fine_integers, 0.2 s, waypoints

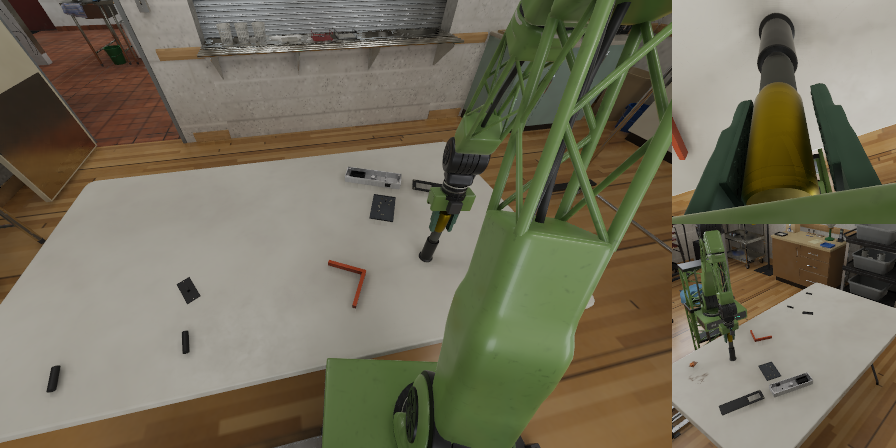R 542 -106 154, -14 -1 -99, 3 -100 0, 41. Base. Head 2 48. Camera 19 197 747, 67 2 -74, 3 -100 0
54200,-10634,15387,31300,421,-2232,4104,0,0,0,336,8361

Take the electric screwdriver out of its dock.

54193,-10634,15399,31313,439,-2211,104,-7,-2,-2,341,8361
